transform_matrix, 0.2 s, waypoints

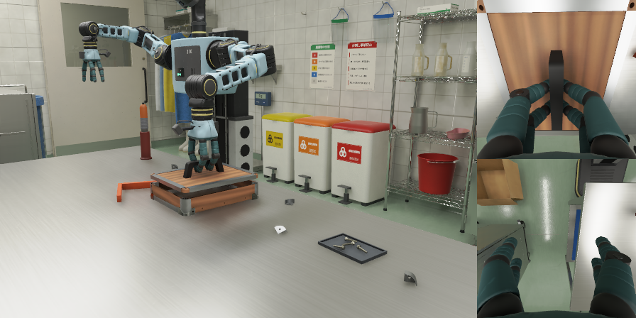R 352 -434 315, 0 0 -100, 0 100 0, 112, tips 19 -66 131, 19 66 131, -19 66 131, -19 -66 131. L 446 570 93, 0 1 -100, -7 -100 -1, 0, tips 19 5 131, 19 -6 131, -19 -5 131, -19 7 130. Base. Camera 1107 1507 366, -63 -75 -22, -76 64 -1
right matrix: -1.000 -0.001 -0.003 0.352 -0.001 1.000 -0.001 -0.434 0.003 -0.001 -1.000 0.315; gripper: 0.112; thumb: 0.019 -0.066 0.131; index: 0.019 0.066 0.131; middle: -0.019 0.066 0.131; ring: -0.019 -0.066 0.131
left matrix: 0.998 -0.068 0.000 0.446 -0.068 -0.998 0.008 0.570 -0.001 -0.008 -1.000 0.093; gripper: 0.000; thumb: 0.019 0.005 0.131; index: 0.019 -0.006 0.131; middle: -0.019 -0.005 0.131; ring: -0.019 0.007 0.130
base: 0.000 0.000 0.000

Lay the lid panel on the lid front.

right matrix: -1.000 -0.001 -0.003 0.351 -0.001 1.000 0.000 -0.434 0.003 0.000 -1.000 0.315
left matrix: 0.998 -0.068 -0.001 0.445 -0.068 -0.998 0.008 0.568 -0.001 -0.008 -1.000 0.088; thumb: 0.019 -0.004 0.127; index: 0.019 0.007 0.125; middle: -0.019 0.007 0.125; ring: -0.019 -0.005 0.125
